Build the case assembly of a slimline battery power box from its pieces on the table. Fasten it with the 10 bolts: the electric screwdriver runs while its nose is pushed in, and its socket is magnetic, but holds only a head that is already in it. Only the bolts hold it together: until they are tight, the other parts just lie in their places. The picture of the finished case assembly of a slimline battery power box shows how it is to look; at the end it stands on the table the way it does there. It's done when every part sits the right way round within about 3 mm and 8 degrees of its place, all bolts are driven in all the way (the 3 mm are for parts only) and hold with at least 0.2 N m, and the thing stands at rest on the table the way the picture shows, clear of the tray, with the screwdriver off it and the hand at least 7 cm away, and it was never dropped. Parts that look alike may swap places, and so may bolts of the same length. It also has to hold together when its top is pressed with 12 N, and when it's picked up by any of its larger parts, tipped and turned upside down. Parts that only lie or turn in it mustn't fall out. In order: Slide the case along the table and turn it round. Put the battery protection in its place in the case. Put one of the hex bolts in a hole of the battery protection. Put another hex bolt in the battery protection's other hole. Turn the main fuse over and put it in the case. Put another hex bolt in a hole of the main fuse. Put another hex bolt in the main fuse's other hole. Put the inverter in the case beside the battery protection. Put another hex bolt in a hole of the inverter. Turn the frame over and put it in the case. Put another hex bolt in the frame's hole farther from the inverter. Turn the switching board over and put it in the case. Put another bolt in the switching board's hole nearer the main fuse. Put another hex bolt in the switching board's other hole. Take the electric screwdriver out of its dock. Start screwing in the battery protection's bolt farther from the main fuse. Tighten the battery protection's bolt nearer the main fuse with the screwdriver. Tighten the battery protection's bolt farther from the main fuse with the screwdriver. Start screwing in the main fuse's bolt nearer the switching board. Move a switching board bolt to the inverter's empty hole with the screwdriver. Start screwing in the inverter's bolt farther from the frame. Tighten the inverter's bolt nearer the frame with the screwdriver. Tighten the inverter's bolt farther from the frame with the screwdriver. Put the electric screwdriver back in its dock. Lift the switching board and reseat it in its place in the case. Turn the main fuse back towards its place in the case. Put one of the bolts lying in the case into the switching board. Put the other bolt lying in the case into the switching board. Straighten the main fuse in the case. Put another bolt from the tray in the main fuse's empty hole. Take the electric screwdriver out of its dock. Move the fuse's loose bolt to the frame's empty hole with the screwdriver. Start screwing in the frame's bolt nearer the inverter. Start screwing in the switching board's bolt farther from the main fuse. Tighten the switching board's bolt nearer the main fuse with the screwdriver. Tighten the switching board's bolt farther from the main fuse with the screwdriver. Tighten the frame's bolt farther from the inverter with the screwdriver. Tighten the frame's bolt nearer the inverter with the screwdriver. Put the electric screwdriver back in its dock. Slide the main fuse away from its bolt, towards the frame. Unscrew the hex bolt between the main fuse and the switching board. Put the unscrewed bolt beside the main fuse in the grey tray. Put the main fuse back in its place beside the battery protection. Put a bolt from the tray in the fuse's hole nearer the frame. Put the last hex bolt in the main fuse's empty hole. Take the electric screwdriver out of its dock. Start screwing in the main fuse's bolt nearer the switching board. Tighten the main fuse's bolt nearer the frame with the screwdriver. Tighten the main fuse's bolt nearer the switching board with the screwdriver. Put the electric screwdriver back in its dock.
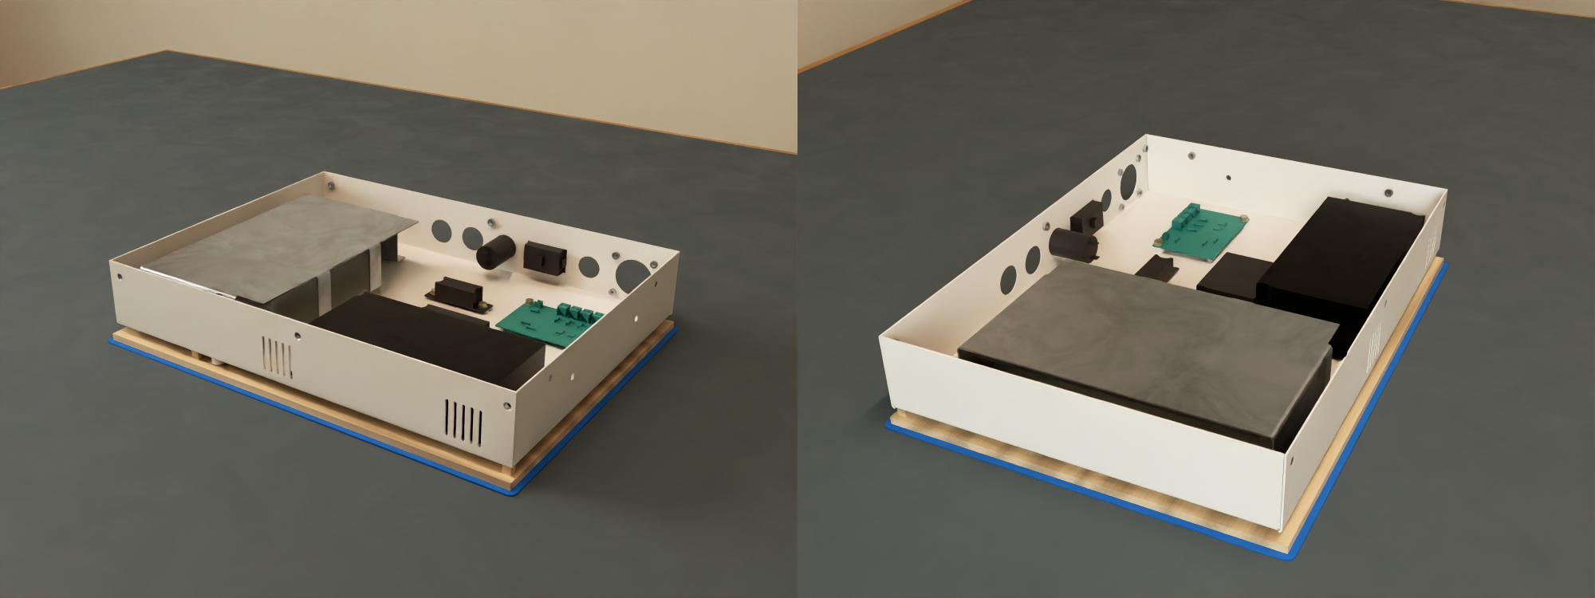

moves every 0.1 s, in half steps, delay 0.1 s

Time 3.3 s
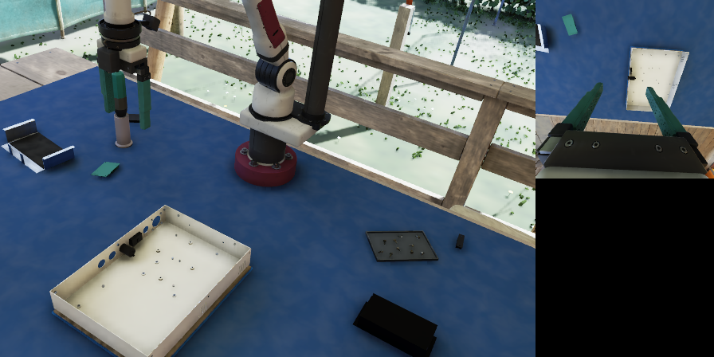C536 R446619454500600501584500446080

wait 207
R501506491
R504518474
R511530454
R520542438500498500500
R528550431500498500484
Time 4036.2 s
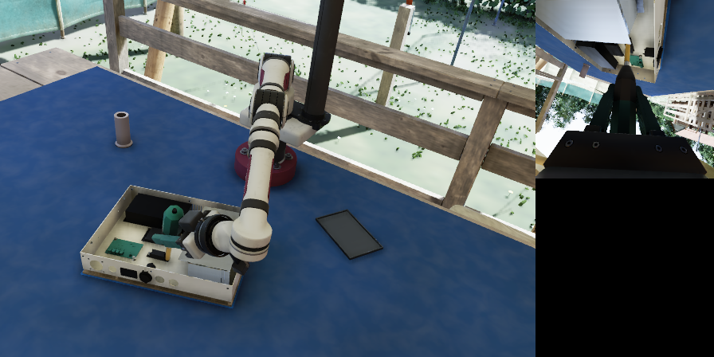C536 R467662425437552557447524419034

hold
hold
hold
hold
R498498503497500498500
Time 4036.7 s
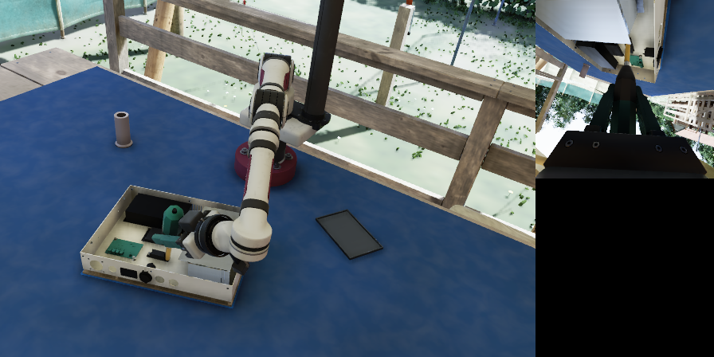C536 R467662425437552557447524419034

R496496509492500497500
R495494514488500496500
R495496514486500495500
R496496512486500495500
R496496512488500496500
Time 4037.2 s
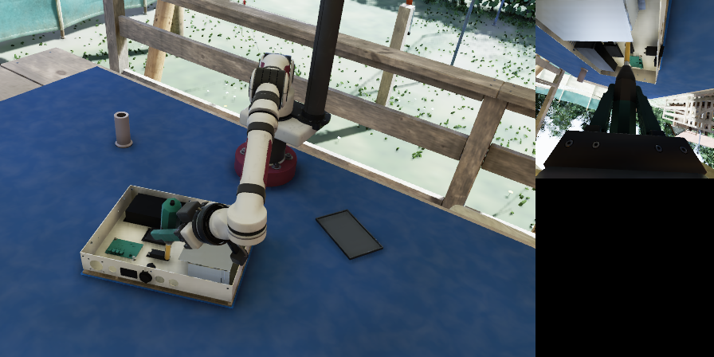C536 R466662428438559553448520417034

R496496512487500498500
R495496514488500496500
R495496514488500496500
R496496512488502496500
R496496512488502496500
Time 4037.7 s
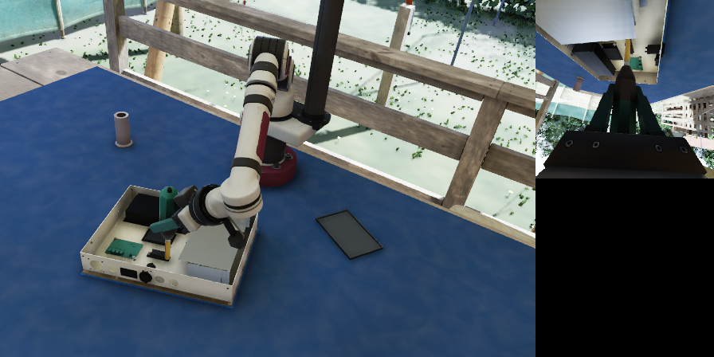C536 R465661431441567545449512415034

R496496512490500497500
R496496512490500497500
R496498512488500496500
R493498513488500496500
R495500514490500497500
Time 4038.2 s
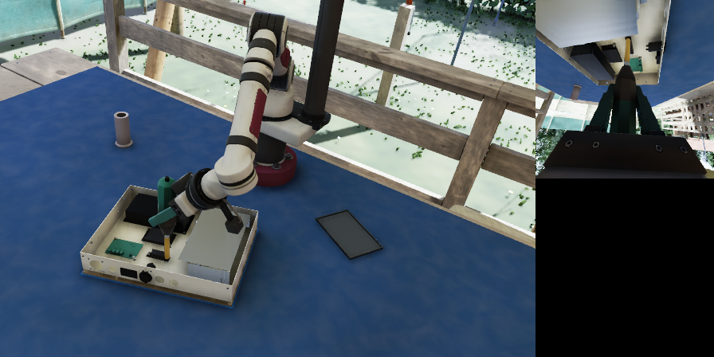C536 R463661435444574536449504414034

R497498510494500498500
R499498504
hold
hold
hold
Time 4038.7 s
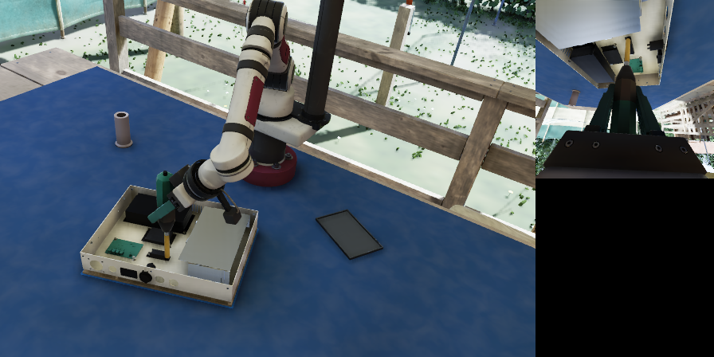C536 R463661437445577533449500414034

R500498500499500502500
hold
hold
hold
hold
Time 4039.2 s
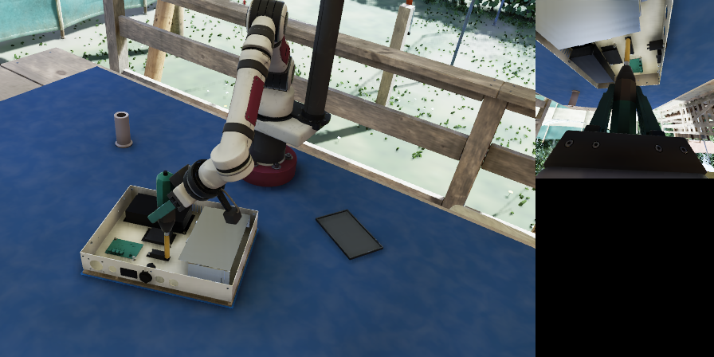C536 R463661437445577532449500414034

hold
hold
hold
hold
hold
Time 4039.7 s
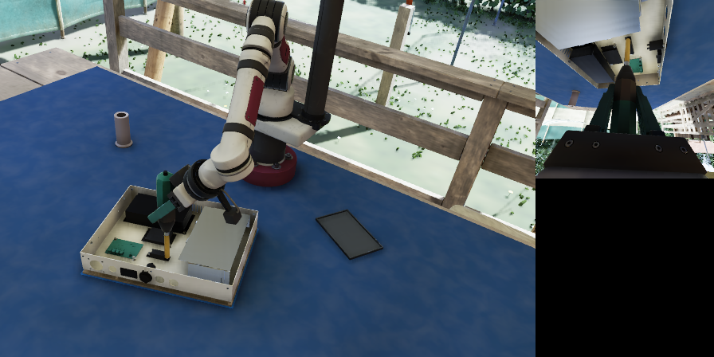C536 R463661437445577532449500414034

hold
hold
hold
hold
hold
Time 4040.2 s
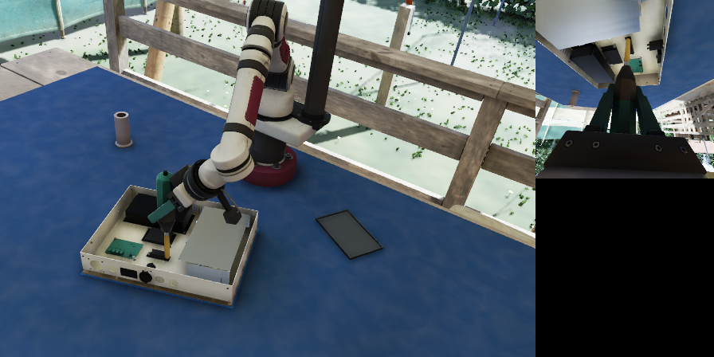C536 R463661437445577532449500414034

hold
hold
hold
hold
hold
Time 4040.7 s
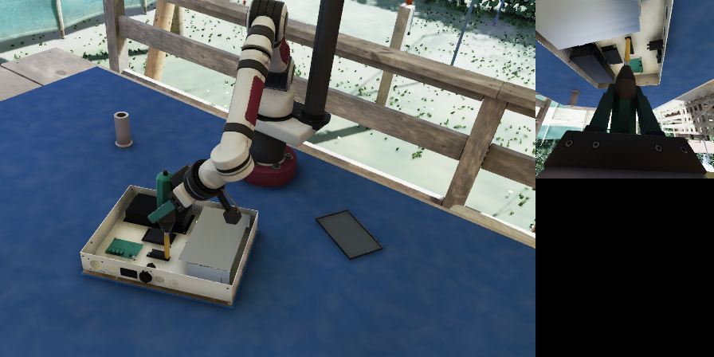C536 R463661437445577532449500414034

hold
hold
hold
hold
hold
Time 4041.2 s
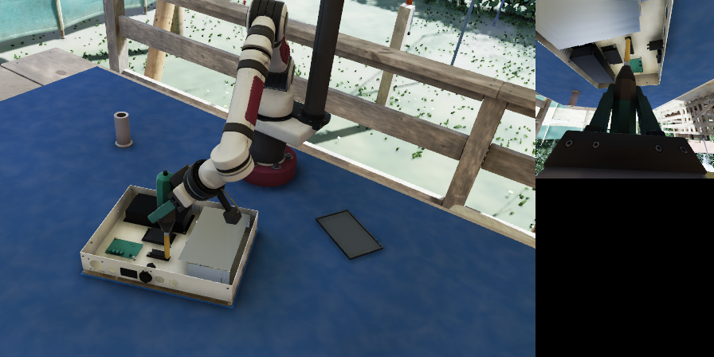C536 R463661437445577532449500414034

hold
hold
hold
hold
hold
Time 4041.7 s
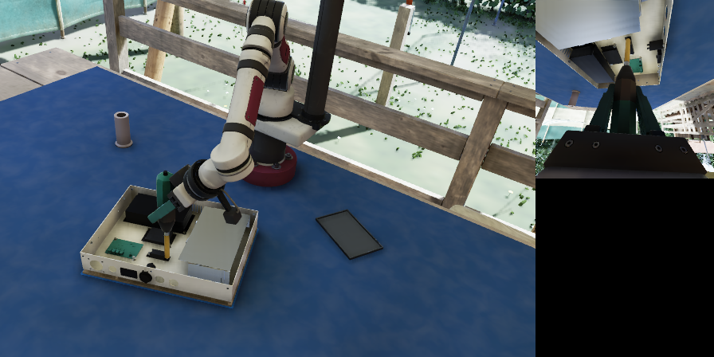C536 R463661437445577532449500414034

hold
hold
hold
hold
hold
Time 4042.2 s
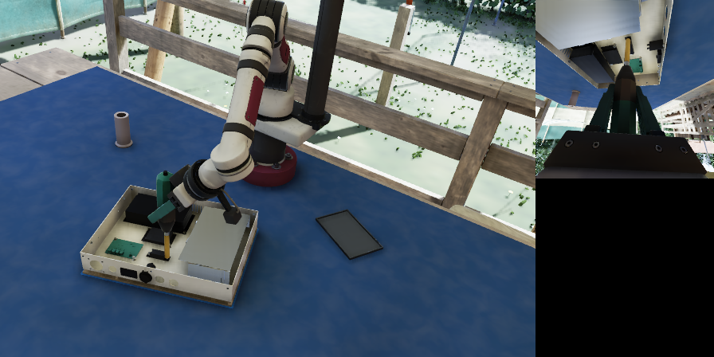C536 R463661437445577532449500414034

hold
hold
hold
hold
hold
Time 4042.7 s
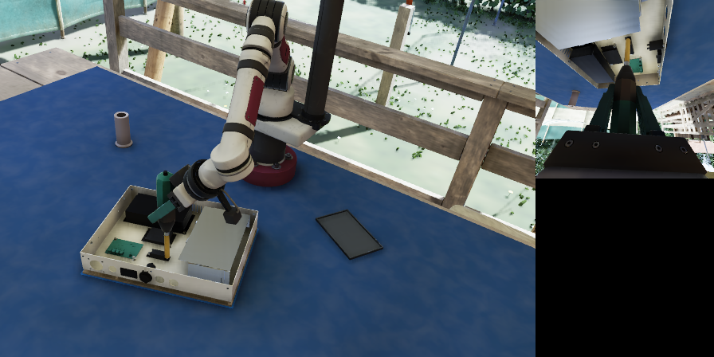C536 R463661437445577532449500414034

hold
hold
hold
hold
hold
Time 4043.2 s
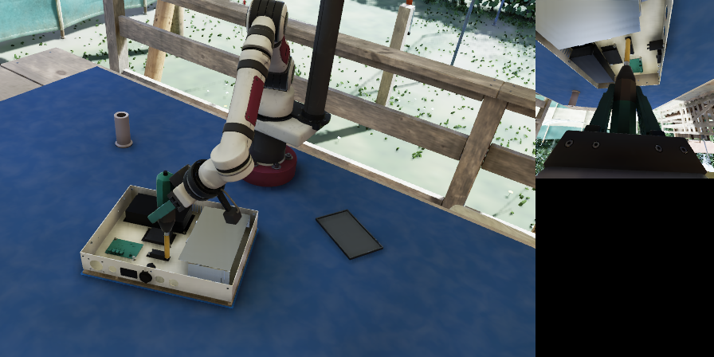C536 R463661437445577532449500414034

hold
hold
hold
hold
hold
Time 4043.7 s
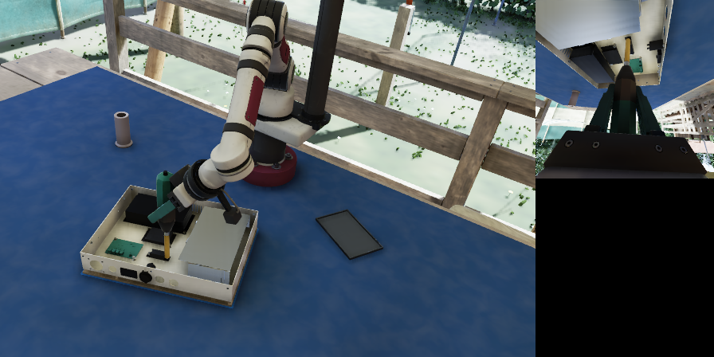C536 R463661437445577532449500414034

hold
hold
hold
hold
hold
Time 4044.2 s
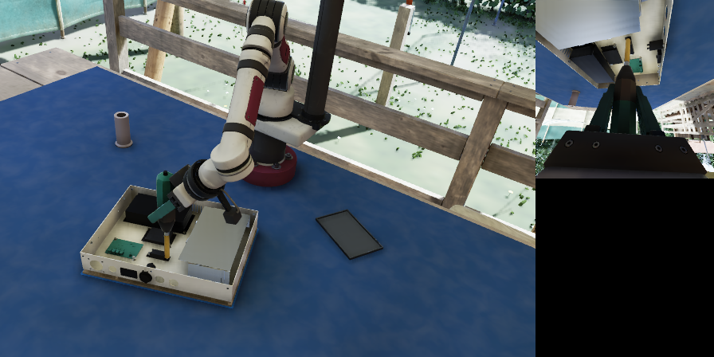C536 R463661437445577532449500414034

hold
hold
hold
hold
hold
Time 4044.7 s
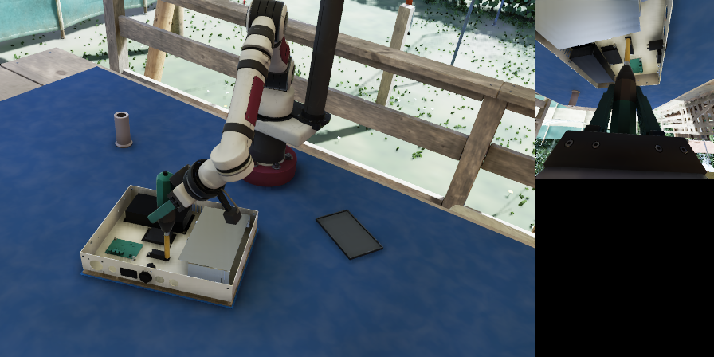C536 R463661437445577532449500414034

hold
hold
hold
hold
hold
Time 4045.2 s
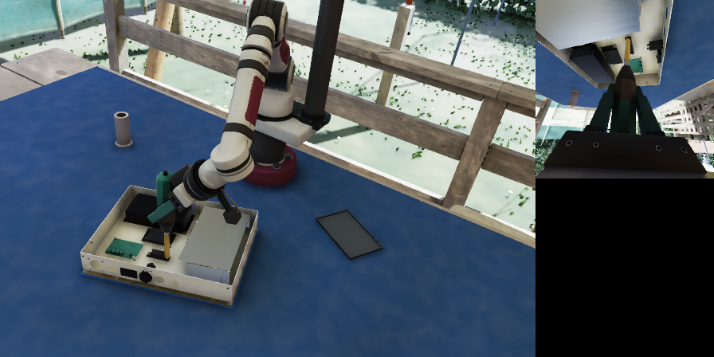C536 R463661437445577532449500414034

hold
hold
hold
hold
hold
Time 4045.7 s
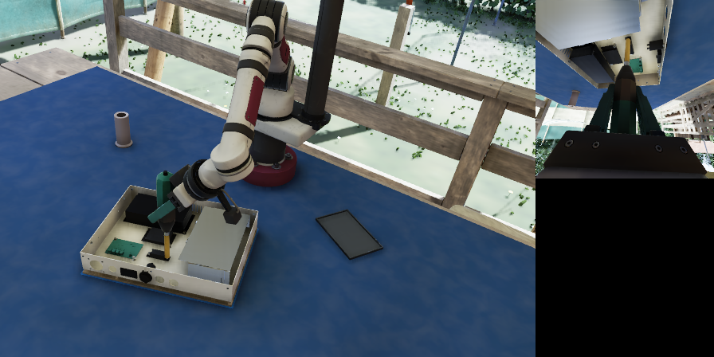C536 R463661437445577532449500414034

hold
hold
hold
hold
hold
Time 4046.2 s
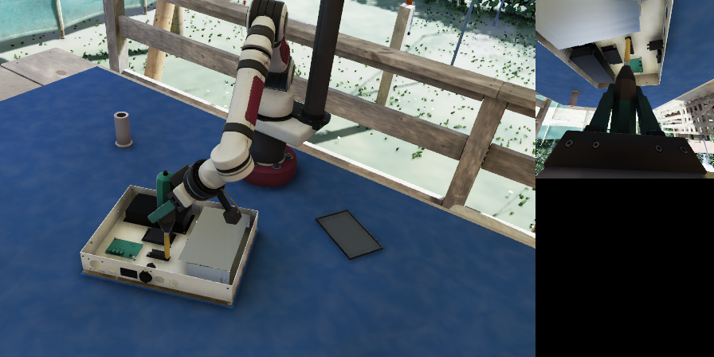C536 R463661437445577532449500414034

hold
hold
hold
hold
hold
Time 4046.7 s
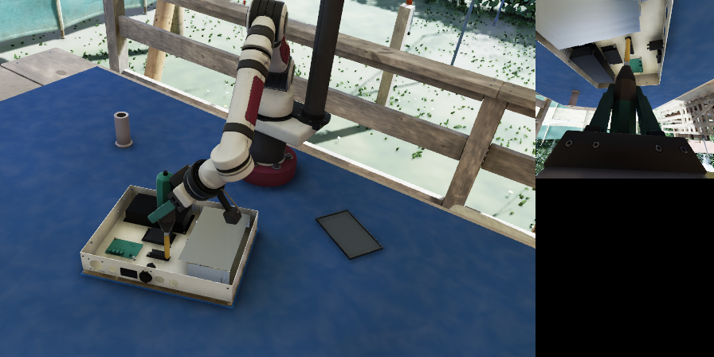C536 R463661437445577532449500414034

hold
hold
hold
hold
hold
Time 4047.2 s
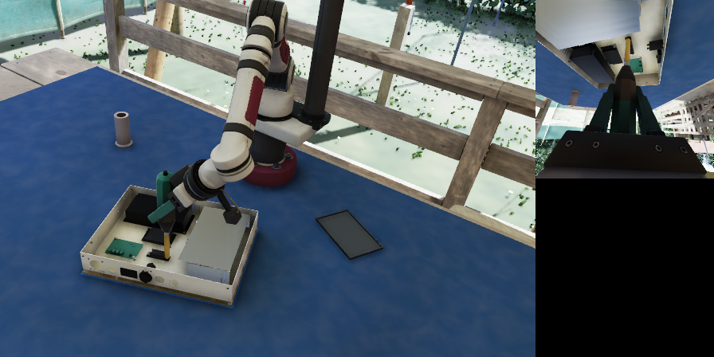C536 R463661437445577532449500414034

hold
hold
hold
hold
hold
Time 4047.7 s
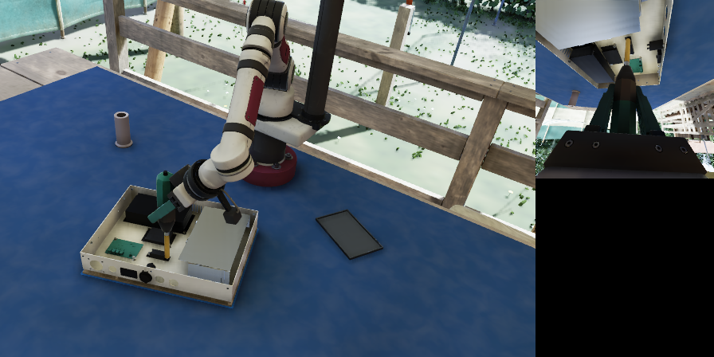C536 R463661437445577532449500414034

hold
hold
hold
hold
hold
